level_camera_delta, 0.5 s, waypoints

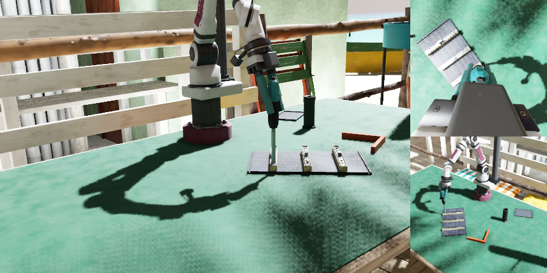R 166 224 1066, 22 94 -27, -77 0 -64, 27. Camera 396, -1 26 96, 100 5 0

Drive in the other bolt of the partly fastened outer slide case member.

R497498478514500497474
